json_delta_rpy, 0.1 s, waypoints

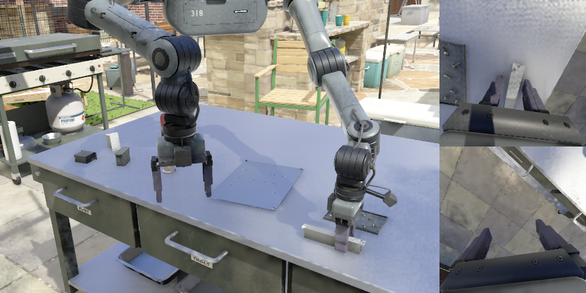R 579 -189 197, 0 0 -100, 0 100 0, 94. L 587 192 18, 0 -1 -100, 72 -70 1, 43. Base. Camera 1371 -255 601, -92 17 -36, 19 98 -3

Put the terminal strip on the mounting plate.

{"right": {"position": {"x": -0.2, "y": -0.1, "z": -0.2}}, "left": {"position": {"x": 0.5, "y": -0.6, "z": 0.5}, "rotation": {"roll": -0.1, "pitch": -0.2, "yaw": -0.1}, "grip": 0.07}, "base": {"forward": 0.0, "left": -0.1, "turn_left": 0.0}}
